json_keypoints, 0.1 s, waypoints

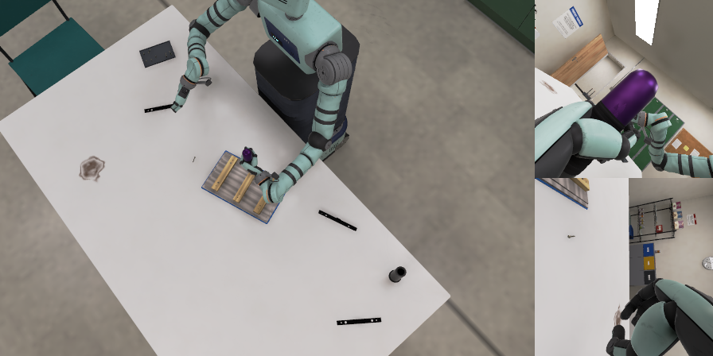R 558 -157 153, 41 -41 -81, 81 58 11, 4, tips 15 28 91, 15 51 92, 5 37 62. L 455 199 191, -65 -74 17, -76 64 -14, 0, tips 31 -52 87, 16 -28 63, 5 -27 62. Base. Camera 833 875 1909, -19 -29 -94, -76 65 -5
{"right": {"points": [508.4, -107.1, 250.4, 548.2, -163.5, 151.6, 567.4, -149.6, 154.3], "thumb": [14.5, 27.7, 91.0], "index": [15.1, 51.1, 91.7], "middle": [4.9, 37.1, 62.1]}, "left": {"points": [533.4, 288.0, 171.0, 447.5, 205.8, 189.9, 462.6, 193.0, 192.8], "thumb": [30.8, -51.9, 86.9], "index": [16.2, -27.8, 62.6], "middle": [4.5, -26.8, 61.5]}, "base": [0.0, 0.0, 0.000]}

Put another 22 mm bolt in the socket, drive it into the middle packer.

{"right": {"points": [508.7, -106.4, 249.4, 549.2, -162.8, 150.8, 568.2, -149.0, 153.5], "thumb": [14.6, 28.3, 90.5], "index": [15.0, 51.2, 91.7], "middle": [4.8, 37.1, 62.2]}, "left": {"points": [534.4, 287.8, 168.6, 447.9, 206.1, 187.0, 463.0, 193.2, 189.8], "thumb": [28.5, -62.6, 80.3], "index": [18.0, -37.7, 40.6], "middle": [4.0, -37.8, 47.6]}, "base": [0.0, -1.1, 0.000]}
